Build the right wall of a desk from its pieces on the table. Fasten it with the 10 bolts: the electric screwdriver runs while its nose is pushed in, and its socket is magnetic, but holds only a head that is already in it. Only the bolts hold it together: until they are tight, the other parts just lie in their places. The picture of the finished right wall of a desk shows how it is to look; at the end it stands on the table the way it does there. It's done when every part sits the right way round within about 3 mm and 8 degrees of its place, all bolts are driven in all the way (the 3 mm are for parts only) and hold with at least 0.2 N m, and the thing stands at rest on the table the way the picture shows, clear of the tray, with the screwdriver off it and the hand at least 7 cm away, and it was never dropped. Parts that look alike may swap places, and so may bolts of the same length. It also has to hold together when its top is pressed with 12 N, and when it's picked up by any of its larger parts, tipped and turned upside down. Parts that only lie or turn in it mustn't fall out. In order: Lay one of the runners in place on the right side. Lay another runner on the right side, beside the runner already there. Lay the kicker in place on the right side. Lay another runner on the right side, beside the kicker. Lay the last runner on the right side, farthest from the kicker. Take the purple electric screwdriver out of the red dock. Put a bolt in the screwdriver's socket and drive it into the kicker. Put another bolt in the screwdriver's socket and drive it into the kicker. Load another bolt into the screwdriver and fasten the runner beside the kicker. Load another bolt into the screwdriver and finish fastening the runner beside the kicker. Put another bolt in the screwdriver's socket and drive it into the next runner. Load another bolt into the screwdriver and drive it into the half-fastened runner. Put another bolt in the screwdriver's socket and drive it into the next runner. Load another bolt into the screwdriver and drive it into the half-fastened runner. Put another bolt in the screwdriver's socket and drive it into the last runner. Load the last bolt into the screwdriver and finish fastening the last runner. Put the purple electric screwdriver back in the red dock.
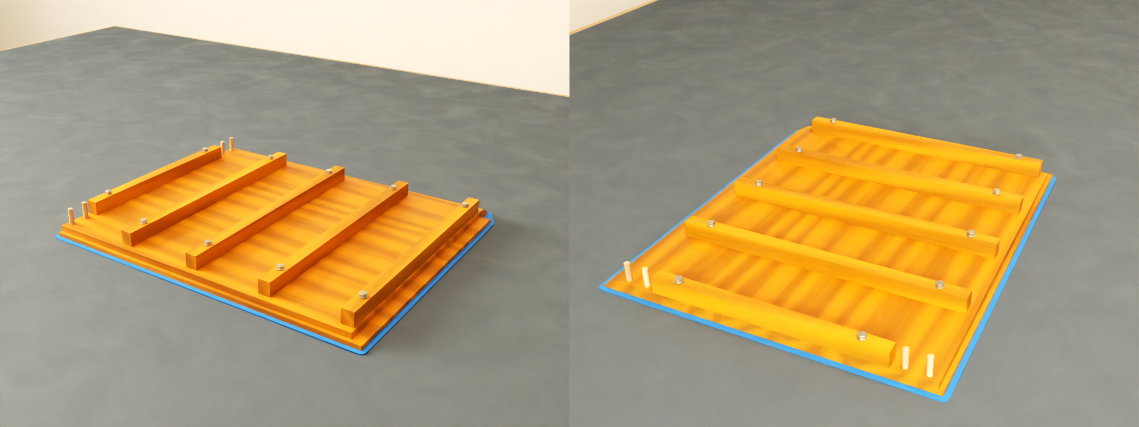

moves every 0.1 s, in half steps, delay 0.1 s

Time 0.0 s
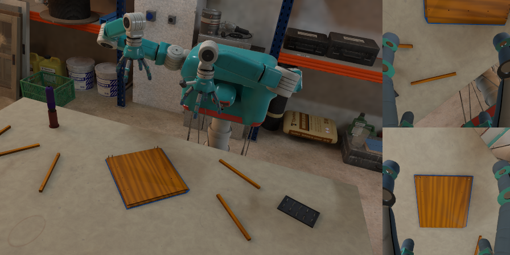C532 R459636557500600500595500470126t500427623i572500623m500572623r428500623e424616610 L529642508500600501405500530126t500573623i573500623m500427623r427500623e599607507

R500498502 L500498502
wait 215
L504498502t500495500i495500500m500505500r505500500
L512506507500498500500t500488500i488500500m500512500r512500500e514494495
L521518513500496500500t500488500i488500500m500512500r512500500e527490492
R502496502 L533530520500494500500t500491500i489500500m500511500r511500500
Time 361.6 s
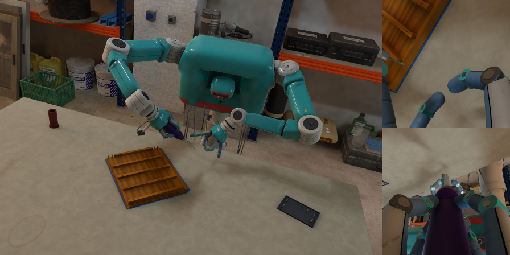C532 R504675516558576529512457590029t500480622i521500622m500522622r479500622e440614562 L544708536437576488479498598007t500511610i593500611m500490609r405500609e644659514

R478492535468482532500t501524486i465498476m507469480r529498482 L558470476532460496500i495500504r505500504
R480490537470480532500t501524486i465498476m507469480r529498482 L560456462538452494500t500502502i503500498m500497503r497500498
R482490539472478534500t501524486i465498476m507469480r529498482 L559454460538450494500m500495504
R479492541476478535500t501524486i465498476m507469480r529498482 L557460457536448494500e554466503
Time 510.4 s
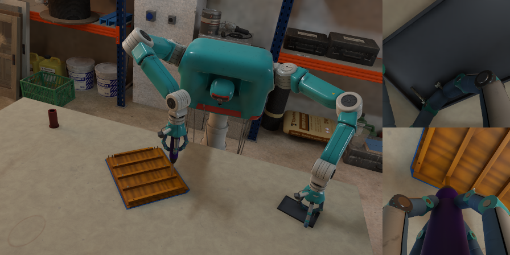C532 R508687500502600499487501599029t500479623i521500622m500522622r479500622e464601549 L648728470503600499408503540000t500505610i588500615m500494611r411500614e677632521

Rt501524486m506468480 Lr506500504
Rt501524486m506468480 Lt500496498m500507495
Rt501524486m506468480
Rt501524486m506468480
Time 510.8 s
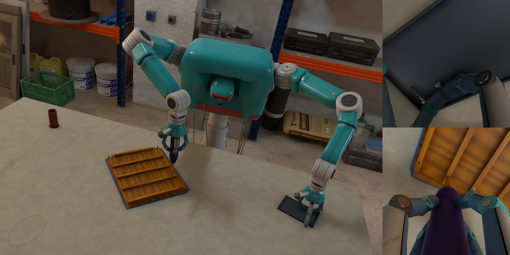C532 R508687500502600499487501599029t500479623i521500622m500522622r479500622e464601549 L648728470503600499408503540000t500505610i587500615m500494611r412500615e677632521

R498506502t501524486m506468480
Rt501524486m506468480
Rt501524486m506468480
R500506502t501524486m506468480
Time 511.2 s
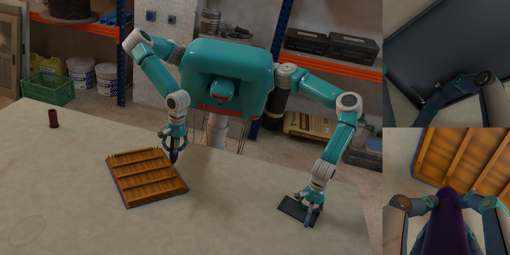C532 R508687500502600499487501599029t500479623i521500622m500522622r479500622e464601549 L648728470503600499408503540000t500505610i587500615m500494611r412500615e677632521

Rt501524486m506468480
Rt501524486m506468480
R498506502t501524486m506468480
Rt501524486m506468480
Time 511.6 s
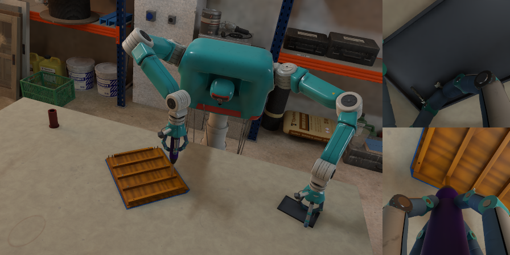C532 R508687500502600499487501599029t500479623i521500622m500522622r479500622e464601549 L648728470503600499408503540000t500505610i587500615m500494611r412500615e677632521

R498506504t501524486m506468480
Rt501524486m506468480
Rt501524486m506468480
Rt501524486m506468480
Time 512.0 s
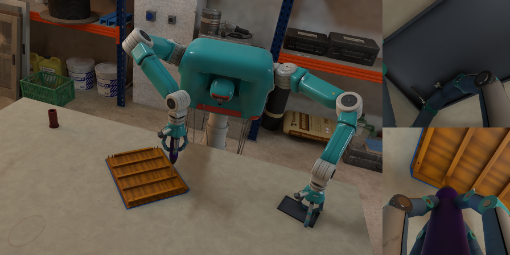C532 R508687500502600499487501599029t500479623i521500622m500522622r479500622e464601549 L648728470503600499408503540000t500505610i587500615m500494611r412500615e677632521

Rt501524486m506468480
Rt501524486m506468480
Rt501524486m506468480
Rt501524486m506468480
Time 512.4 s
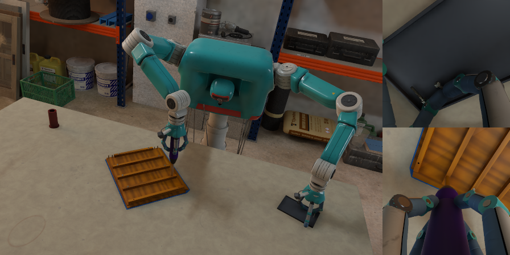C532 R508687500502600499487501599029t500479623i521500622m500522622r479500622e464601549 L648728470503600499408503540000t500505610i587500615m500494611r412500615e677632521

Rt501524486m506468480
Rt501524486m506468480
Rt501524486m506468480
Rt501524486m506468480
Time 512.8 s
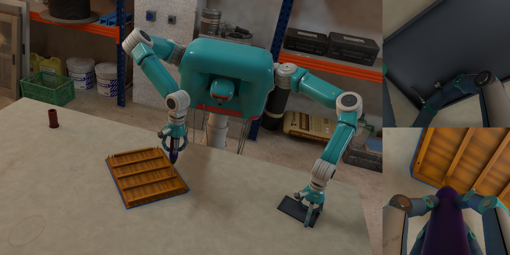C532 R508687500502600499487501599029t500479623i521500622m500522622r479500622e464601549 L648728470503600499408503540000t500505610i587500615m500494611r412500615e677632521

Rt501524486m506468480 L500494502
Rt501524486m506468480 L500484502
Rt501524486m506468480 L496468500502500502500i494500503r506500504
Rt501524486m506468480 L488454499500502502500i494500503r506500503
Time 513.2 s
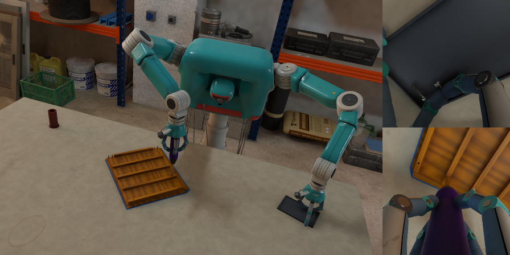C532 R508687500502600499487501599029t500479623i521500622m500522622r479500622e464601549 L648725470502600500408502540000t500505611i582500618m500494611r416500618e678631522

Rt501524486m506468480 L468446496500506504500i494500503
R500506502t501524486m506468480 L446442493500512508500i495500503r504500502
Rt501524486m506468480 L428440492497514512500r504500502
Rt501524486m506468480 L420444495497516512500
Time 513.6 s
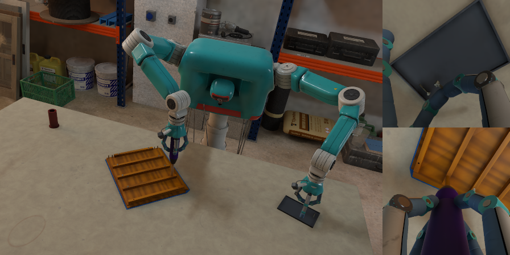C532 R508687500502600499487501599029t500479623i521500622m500522622r479500622e464601549 L637714469497600498411498546000t500505611i577500622m500494611r422500621e677626521

Rt501524486m505468480 L420450497497516512500r503500501
Rt501524486m505468480 L426460503497516512500
Rt501524486m505468480 L427464512495516512500
Rt501524486m505468480 L423464519493518514500
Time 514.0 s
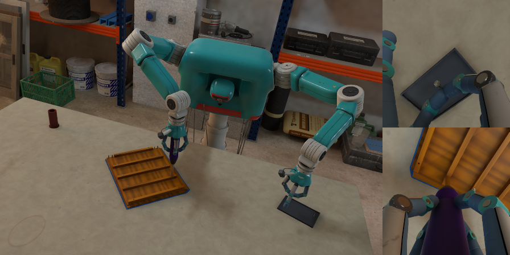C532 R508688500502600499487501599029t500479623i521500622m500522622r479500622e464601549 L620705469488599497418492557000t500505611i576500622m500494611r425500622e674623519

Rt501524486m505468480 L416466527493520514500
Rt501524486m505468480 L408468534493522516500
R498506502t501524486m505468480 L407472544493522516500
Rt501524486m505468480 L405476552491524517500
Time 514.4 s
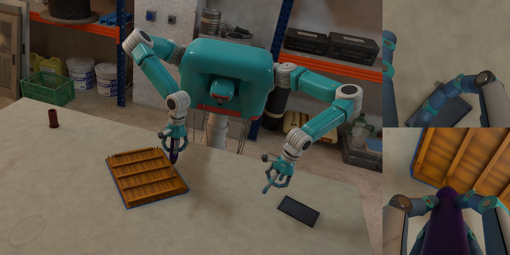C532 R508688500502600499487501599029t500479623i521500622m500522622r479500622e464602549 L601699476476597494430487570000t500505611i576500622m500494611r425500622e670622517

Rt501524486m505468480 L404480558491524517500e477494487
Rt501524486m505468480e502504498 L404482560491522517500
Rt501524486m505468480 L408484560489522517500e471500486
Rt501524486m505468480 L416490563487522517500
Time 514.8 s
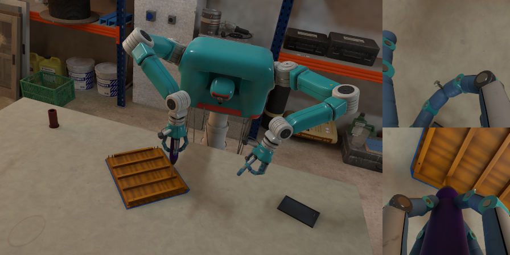C532 R508688500502600499487501599029t500479623i521500622m500522622r479500622e464602549 L580696489463593492445485582000t500505611i576500622m500494611r425500622e665623514

Rt501524486m505468480 L416486561485522517500
R500504504t501524486m505468480 L418496565487522515500
Rt501524486m505468480 L426504566487520513500
Rt501524486m505468480 L434508566487518513500
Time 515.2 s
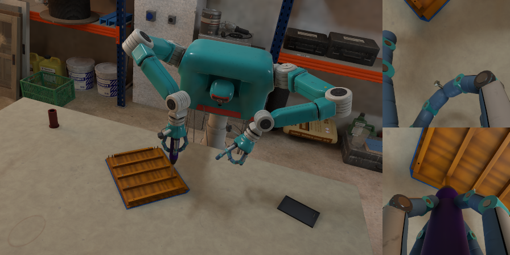C532 R508688500502600499487501599029t500479623i521500622m500522622r479500622e464602549 L562695502451587490461489591000t500505611i576500622m500494611r425500622e656625510

Rt501524486m505468480 L444512567489516513500
Rt501524486m505468480 L452516567491514511500
Rt501524486m505468480 L459524572491512509500t500496497
Rt501524486m505468480 L461528576489512509500
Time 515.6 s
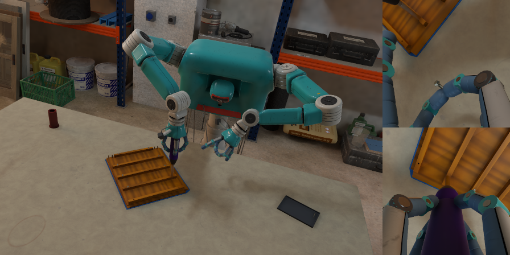C532 R508688500502600499487501599029t500479623i521500622m500522622r479500622e464602549 L550699517443581489472493596000t500505611i576500622m500494611r425500622e649635508

Rt501524486m505468480 L461530580487512511500
R500504502t501524486i467500479m505468480 L463532580489512511500
Rt501524486m505468480 L472522560492508507500
Rt501524486m505468480 L484512539494506504500
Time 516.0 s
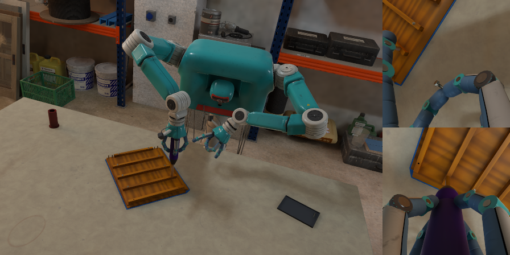C532 R508688500502600499487501599029t500479623i521500622m500522622r479500622e464602549 L542706533437576488480499598000t500505611i576500622m500494611r425500622e640650508

Rt501524486i466500478m505468480 L493504518
Rt501524486m505468480
Rt501524486m505468480 L500498500
Rt501524486i467500479m505468480
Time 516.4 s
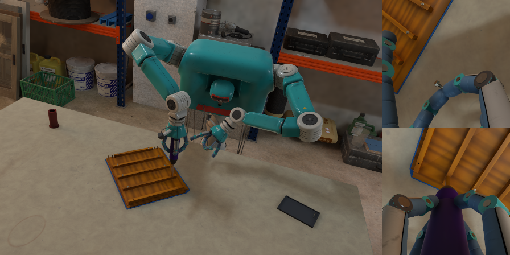C532 R508688500502600499487501599029t500479623i521500622m500522622r479500622e464602549 L541707535436576488481500598000t500505611i576500622m500494611r425500622e639652509

Rt501524486m505468480
Rt501524486m505468480
Rt501524486i466500478m505468480
Rt501524486m505468480
Rt501524486m505468480
Rt501524486i467500479m505468480
Rt501524486m505468480
Rt501524486m505468480
Rt501524486i466500478m505468480
Rt501524486m505468480
Rt501524485m505468480
Rt501524486i467500479m505468480
Rt501524486m505468480
R500500504t501524486m505468480
R500492504t501524486i466500478m505468480
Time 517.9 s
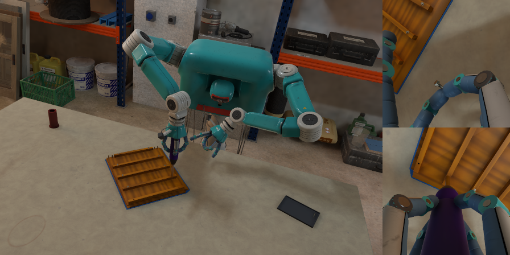C532 R508688500502600499487501599029t500479622i521500622m500522622r479500622e464602549 L541707535436576488481500598000t500505611i576500622m500494611r425500622e639652509

R498478502t501524486m505468480
R498464502t501524486m505468480
R500456502502500494500t501524485i465500476m505468479
R498466506507500488500t501524486m506468480
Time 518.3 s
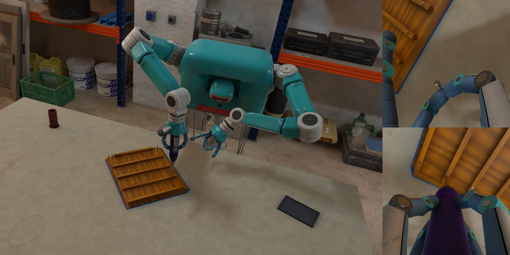C532 R508682500504600500487500599029t500479622i521500623m500522622r479500622e463600551 L541707535436576488481500598000t500505611i576500622m500494611r425500622e639652509

R492480505513500481500t501524486i465500477m505468480 Lm500507496
R492486503518500471500t501524486i466500477m505468480
R490488505522500463500t501524486m505468480 Lt500496496
R490492507525500459500t501524486m506468480
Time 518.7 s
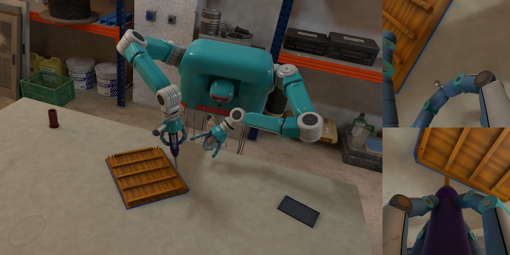C532 R507680501524596513486490598029t500479622i521500623m500522622r479500622e456606552 L541707535436576488481500598000t500505611i576500622m500494611r425500622e639652509

R487496509527500460500t501524486i465500477m506468480 Lm500506495
R487500509527500458500t501524486m506468479
R490502507527502458500t501524486i466500477m506468479
R489502509527500458500t501524486m506468480
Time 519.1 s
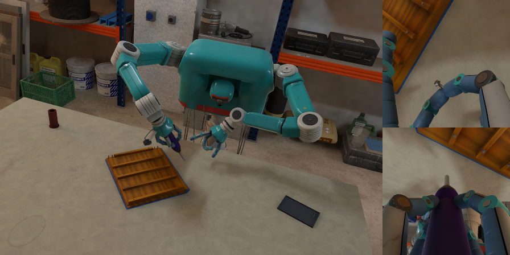C532 R505680503552580531481475595029t500479622i521500623m500522622r479500622e451619552 L541707535436576488481500598000t500505611i576500622m500494611r425500622e639652509

R493502514527500460500t501524486m506468480
R495504516524500461500t501524486m506468480 Lm500506496
R497504518520500467500t501524486m506468479
R499504520516500475500t501524486m506468480
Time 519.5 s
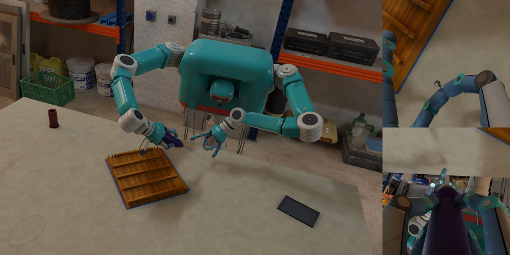C532 R504681506571555544472465589029t500479622i521500623m500522622r479500622e450632551 L541707535436576488481500598000t500505610i576500622m500494611r425500622e639652509

R506504524511500485500t501524486i466500478m506468480
R512506531t501524486m506468480
R512506529502500498500t501524486m506468480
R509504523t501524486m506468480
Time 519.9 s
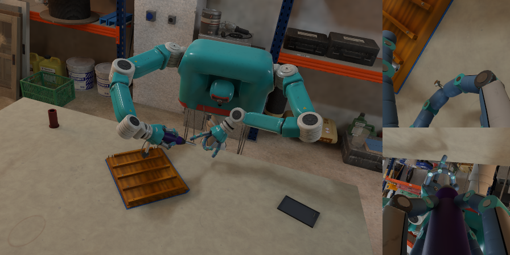C532 R506683512575547546470462588029t500479622i521500623m500522622r479500622e447635554 L541707535436576488481500598000t500505610i576500622m500494611r425500622e639652509

R507502514t501524486m506468480
Rt501524486m506468480
Rt501524486m506468480
Rt501524486m506468480
Rt501524486m506468480
Rt501524486m506468479
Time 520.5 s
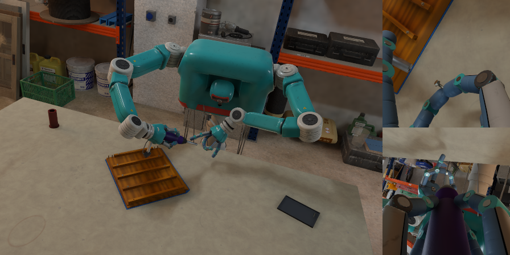C532 R507684513575547546470462587029t500479622i521500623m500522622r479500622e446635554 L541707535436576488481500598000t500505610i576500622m500494611r425500622e639652509

Rt501524486m506468479
Rt501524486m506468479
Rt501524486m506468480
Rt501524486m506468480
Rt501524486m506468479
Rt501524486m506468479
Rt501524486m506468479
Rt501524486m506468479
Rt501524486m506468479
Rt501524486m506468479
Rt501524486m506468479
Rt501524486m506468479
Rt501524486m506468479r531500480
Rt501524486m506468479
Rt501524486i466500477m506468479
Rt501524486m506468479
Rt501524486m506468479
R502494504t501524486m506468479
R505490508500504504500t501524486m506468479
R511488515499510510500t501524486m506468479
R515484521501512514500t501524486m506468479e481462517
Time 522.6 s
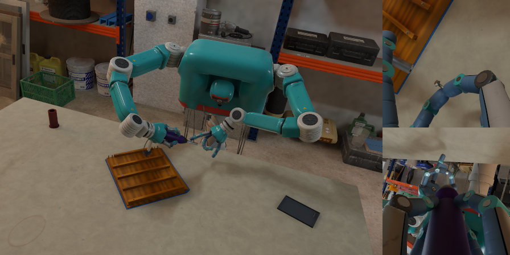C532 R508683515575550544474461588029t500479622i521500623m500522622r479500622e444633556 L541707535436576488481500598000t500505610i576500622m500494611r425500622e639652509

R517482523501514518500t501524486m506468479
R519482523501516518500t501524486m506468479
R517486523499514516500t501524486m506468479
R515490521499510512500t501524486m506468479
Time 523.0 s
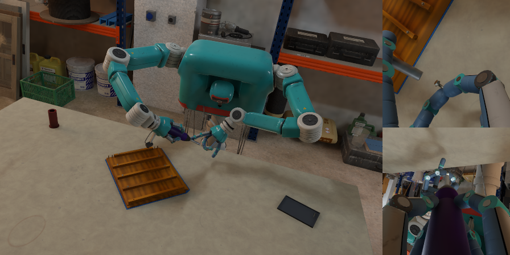C532 R512681519572559536489458590029t500479622i521500623m500522622r479500622e440624560 L541707535436576488481500598000t500505610i576500622m500494611r425500622e639652509

R511494513500506508500t501524486m506468479
R506498506t501524486m506468479 L502496502
Rt501524486m506468479
R502496502t501524486m506468479
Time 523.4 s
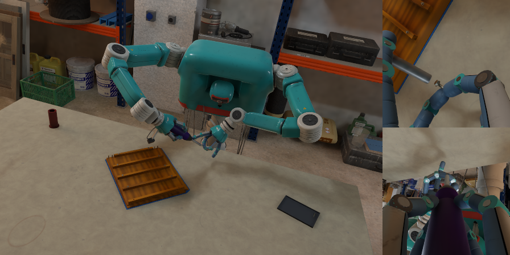C532 R513681521571562534493458591029t500479622i521500623m500522622r479500622e440622561 L542707535436576488481500598000t500505610i576500622m500494611r425500622e639652509

Rt501524486m506468479 L500496502
Rt501524486m506468479
Rt501524486m506468479
Rt501524486m506468479
Rt501524486m506468479
Rt501524486m506468479
Rt501524486m506468479
Rt501524486m506468479
Rt501524486m506468479
Rt501524486m506468479
Rt501524486m506468479
Rt501524486m506468479
